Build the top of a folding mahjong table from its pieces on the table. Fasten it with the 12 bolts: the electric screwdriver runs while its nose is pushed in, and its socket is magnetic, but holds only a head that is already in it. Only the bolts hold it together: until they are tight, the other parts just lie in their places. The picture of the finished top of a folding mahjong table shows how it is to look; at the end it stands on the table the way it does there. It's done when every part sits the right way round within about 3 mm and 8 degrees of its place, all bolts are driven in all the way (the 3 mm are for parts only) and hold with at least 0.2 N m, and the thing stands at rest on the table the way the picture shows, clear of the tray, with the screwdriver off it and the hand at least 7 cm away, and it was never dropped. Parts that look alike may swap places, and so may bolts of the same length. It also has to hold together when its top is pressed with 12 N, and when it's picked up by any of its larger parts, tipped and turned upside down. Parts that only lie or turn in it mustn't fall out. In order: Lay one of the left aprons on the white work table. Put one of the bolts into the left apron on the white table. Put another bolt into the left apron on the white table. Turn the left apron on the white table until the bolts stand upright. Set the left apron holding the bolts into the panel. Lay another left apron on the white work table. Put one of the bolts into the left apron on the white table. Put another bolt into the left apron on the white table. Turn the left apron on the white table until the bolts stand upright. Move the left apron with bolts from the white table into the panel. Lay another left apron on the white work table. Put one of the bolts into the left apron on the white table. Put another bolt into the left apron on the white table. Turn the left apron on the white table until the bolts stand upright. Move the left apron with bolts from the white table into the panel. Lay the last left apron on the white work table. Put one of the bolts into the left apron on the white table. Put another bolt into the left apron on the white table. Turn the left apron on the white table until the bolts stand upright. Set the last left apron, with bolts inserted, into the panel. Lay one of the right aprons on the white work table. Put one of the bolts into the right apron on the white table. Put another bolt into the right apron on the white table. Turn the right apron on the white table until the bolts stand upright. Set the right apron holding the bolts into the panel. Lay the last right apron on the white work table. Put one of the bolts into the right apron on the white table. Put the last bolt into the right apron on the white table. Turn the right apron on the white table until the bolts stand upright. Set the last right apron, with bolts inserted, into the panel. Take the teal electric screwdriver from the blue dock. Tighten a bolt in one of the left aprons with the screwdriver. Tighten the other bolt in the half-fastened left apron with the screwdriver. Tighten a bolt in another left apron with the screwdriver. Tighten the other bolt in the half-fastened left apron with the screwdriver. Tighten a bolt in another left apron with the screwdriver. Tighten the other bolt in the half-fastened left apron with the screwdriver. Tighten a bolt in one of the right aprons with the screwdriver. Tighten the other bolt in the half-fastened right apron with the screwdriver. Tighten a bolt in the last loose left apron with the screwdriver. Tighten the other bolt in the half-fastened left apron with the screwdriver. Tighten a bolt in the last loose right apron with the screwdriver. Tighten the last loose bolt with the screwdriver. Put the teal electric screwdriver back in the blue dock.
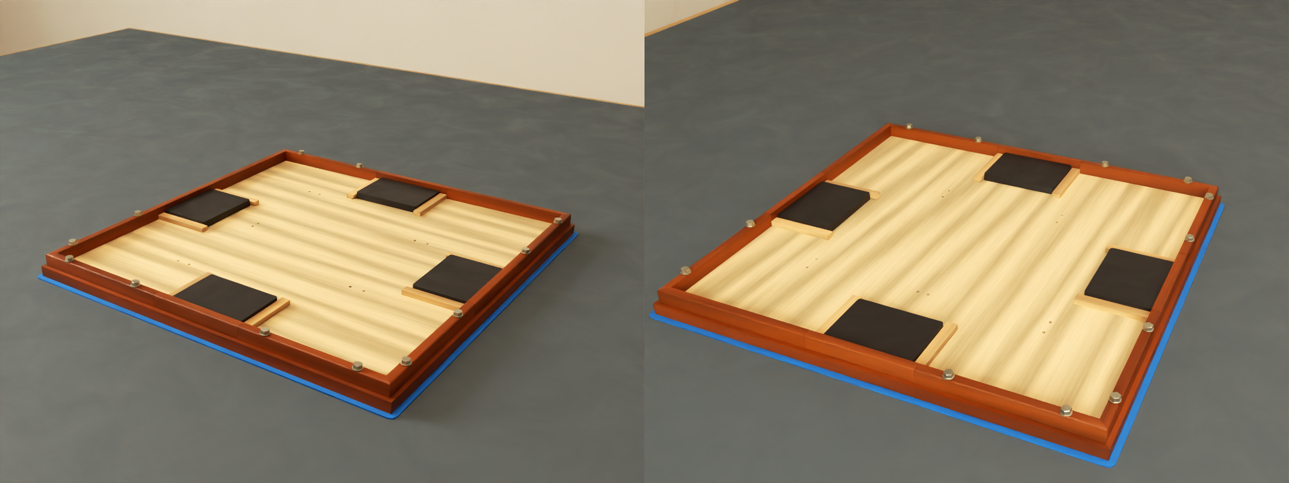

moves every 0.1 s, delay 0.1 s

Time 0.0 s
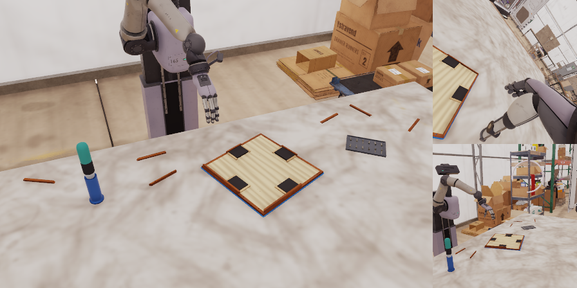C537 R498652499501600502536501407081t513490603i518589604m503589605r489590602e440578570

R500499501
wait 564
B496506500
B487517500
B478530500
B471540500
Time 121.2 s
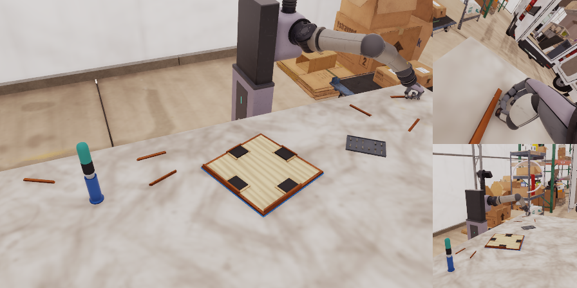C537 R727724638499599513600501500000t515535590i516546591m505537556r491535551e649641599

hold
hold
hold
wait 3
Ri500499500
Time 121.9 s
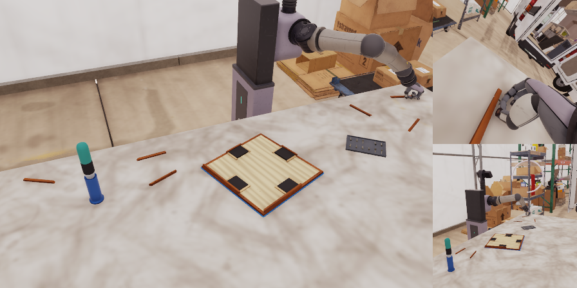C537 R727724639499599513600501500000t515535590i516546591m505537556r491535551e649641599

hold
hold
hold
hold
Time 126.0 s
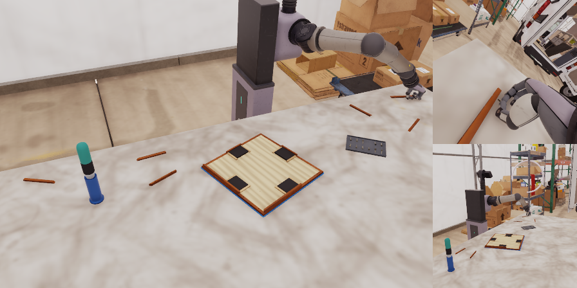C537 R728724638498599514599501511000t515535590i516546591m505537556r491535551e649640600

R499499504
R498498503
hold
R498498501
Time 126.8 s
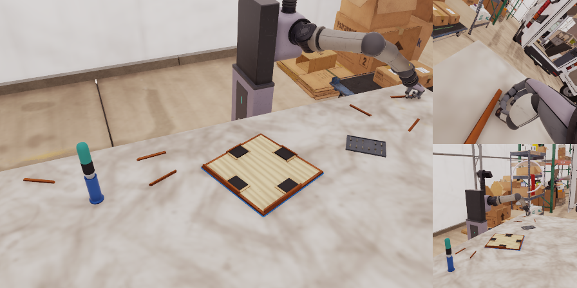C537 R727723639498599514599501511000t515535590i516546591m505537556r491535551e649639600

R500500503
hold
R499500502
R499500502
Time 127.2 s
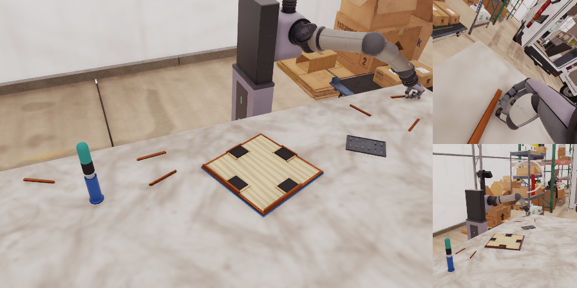C537 R727724640498599514599501511000t515535590i516546591m505537556r491535551e650639600

hold
hold
hold
hold
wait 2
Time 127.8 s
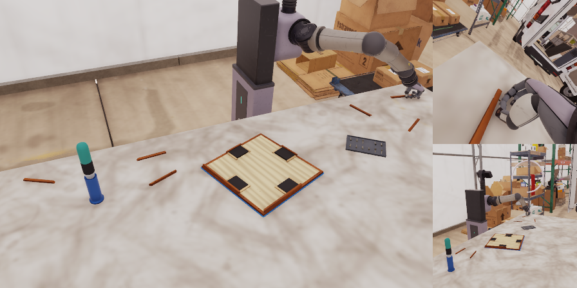C537 R727724640498599514599501511000t515535590i516546591m505537556r491535551e650639600

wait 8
R500500499
R500499498499499500500
R500499496499498500500
R499498496500495500500
R499497497500493500500
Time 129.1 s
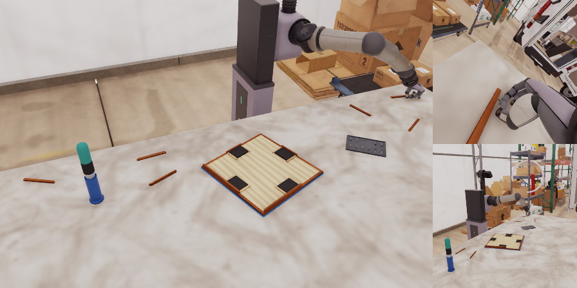C537 R727724639497599513599501513000t515535590i516546591m505537556r491535551e650639600

R499496499500492500500
R500496500500494500500
R500497500500496499500
hold
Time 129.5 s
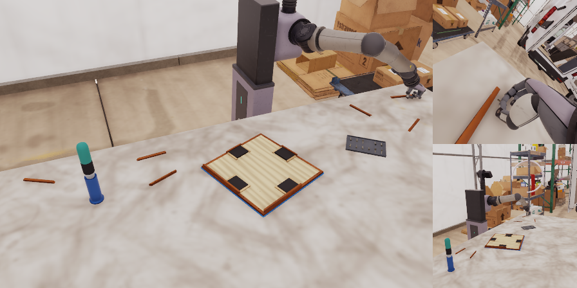C537 R727723638496599513598501520000t515535590i516546591m505537556r491535551e649640599

hold
hold
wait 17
R499500502
R499500503
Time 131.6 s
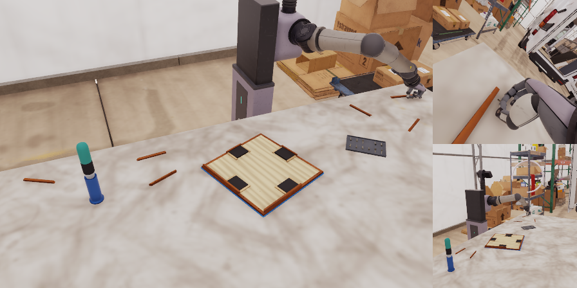C537 R728723638497599513598500522000t515535590i516546591m505537556r491535551e649640599

R499501504
R499501505500501501500
R499501505
R499499504500500500500
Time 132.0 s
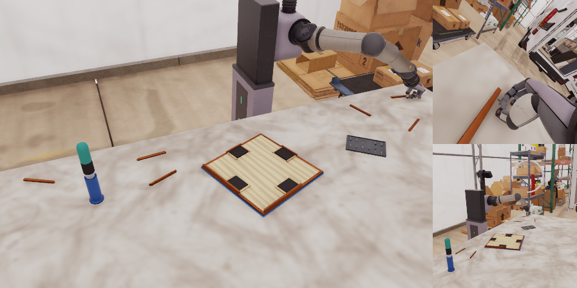C537 R727723639496599513598501521000t515535590i516546591m505537556r491535551e649640600

R498498503
hold
R498497502
R498498502
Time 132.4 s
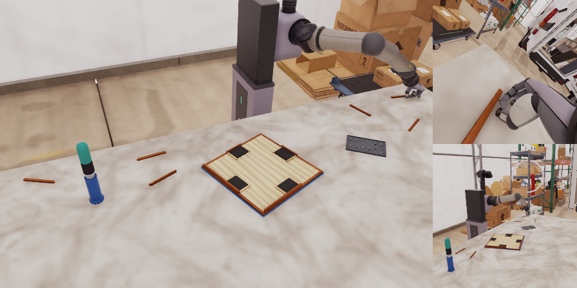C537 R727723640496599513598501522000t515535590i516546591m505537556r491535551e650639600

R498499503
R499501503
hold
R500500503
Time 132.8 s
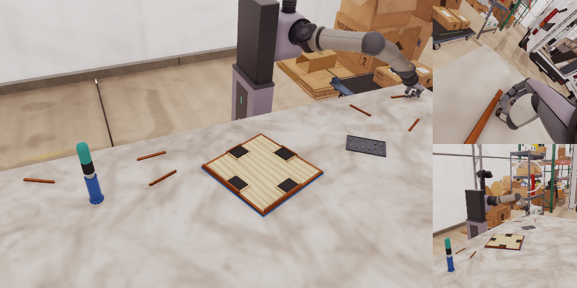C537 R727723641496599513598501522000t515535590i516546591m505537556r491535551e650639600

R499499503
R499499503
R499499503
hold
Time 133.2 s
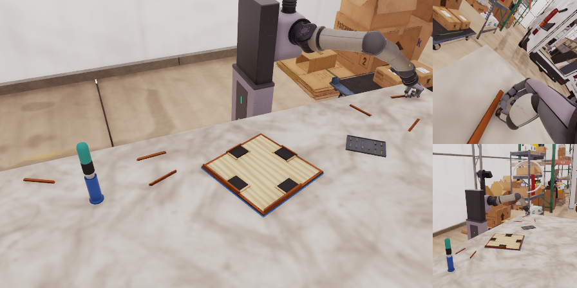C537 R727723642496599513598501522000t515535590i516546591m505537556r491535551e650639601

hold
hold
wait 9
Ri500499500
Rt500501500
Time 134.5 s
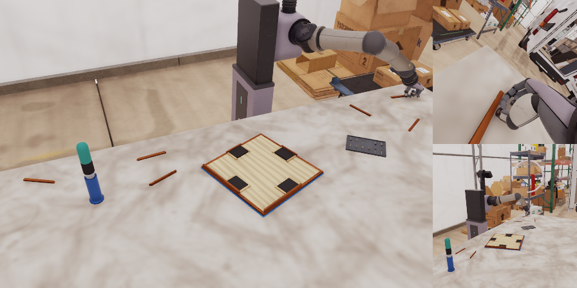C537 R727723642496599513598501522000t515535590i516546591m505537556r491535551e650639601

Rt500499500i500501500
Rt500498500i500502500
Rt500496500i500504500
Rt500494500m500500502r500499502
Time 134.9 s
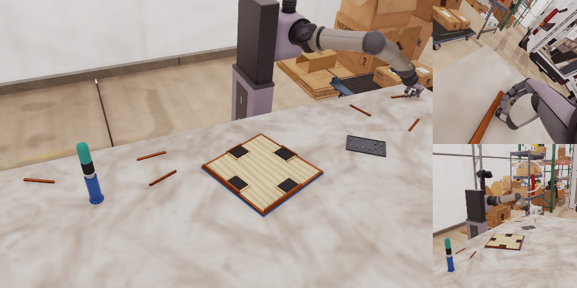C537 R727723642496599513598501522000t515535590i516547591m505537556r491535551e650639601

Ri499503500m500499504r500499503
Rt499496500m500499504r500499504
Rm500500503
R500500499
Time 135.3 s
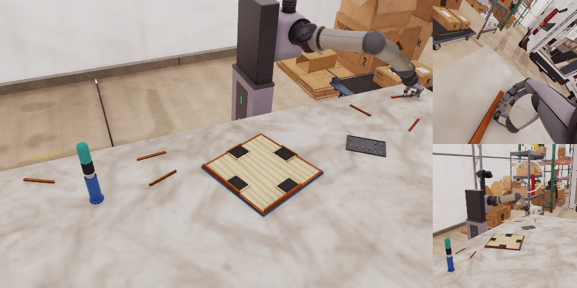C537 R727723642496599513598501522002t515529590i515551591m505536560r491534554e650639601

R500500497m500500502
R501499494
R502499491
R502498490
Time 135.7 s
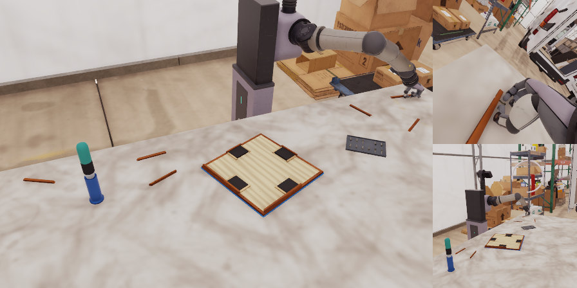C537 R727723641496599513598501522004t514528590i515551592m506536562r491534555e650639601

R502499491
R501499493
hold
R500499498
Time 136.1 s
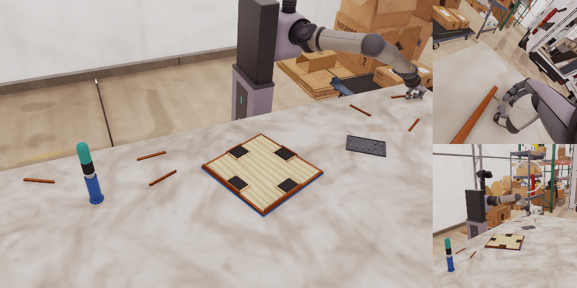C537 R728723638496599513598501522004t514528590i515551592m506536562r491534555e649640599

hold
hold
Rt500502500i500498500
Rt500505500i500495500
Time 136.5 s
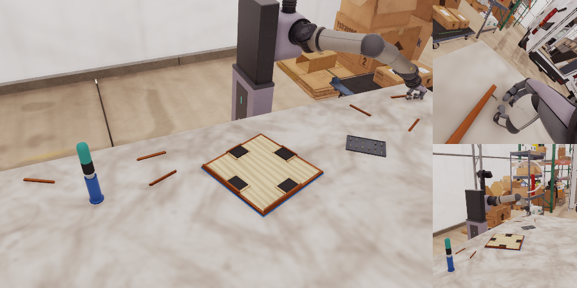C537 R728723637496599513598501522004t514528590i515551592m506536562r491534555e649640599

hold
Ri500495500
Rt500503500i500495500
Rt500503500
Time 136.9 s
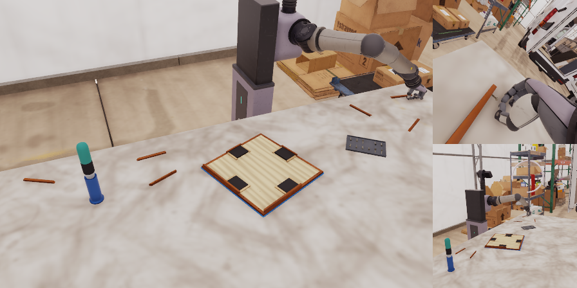C537 R728723637496599513598501522000t514533590i516545592m506536562r491534555e649640599

Rt500503500i500497499
Rt500499500i500499499
R499499502t501502499i501496498m500500499r500500499
R498499503t501503498i501496498m500500497r500500498
R498500505r500500497
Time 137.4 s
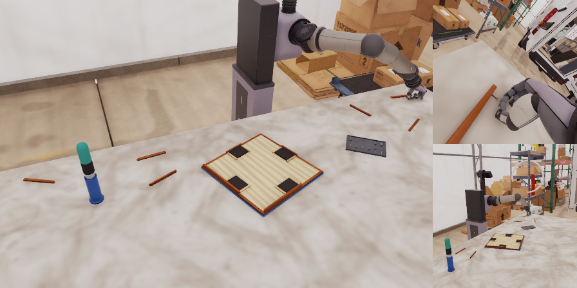C537 R728723637496599513598501522000t514533591i516543592m506536562r491534554e649640599

R498500506m500500497
R498500507m500500497r500500498
R498499507r500501498
R498498507m500500498
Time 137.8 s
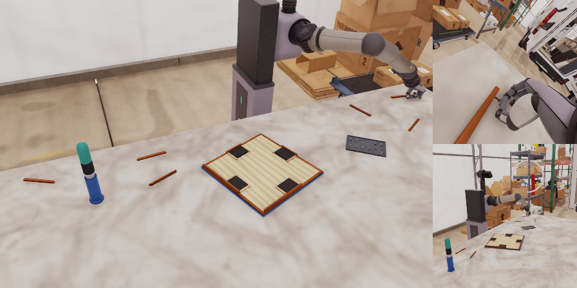C537 R728723639496599513598501522000t515534590i516543592m506536558r491534552e650640600

R498498506m500501498r500501498
R498499506
hold
hold
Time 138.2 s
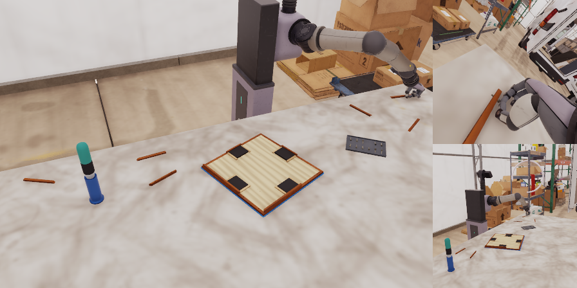C537 R727723641496599513598501522000t515534590i516543592m506537556r491535549e650639601

R499499500
R500499498
hold
hold
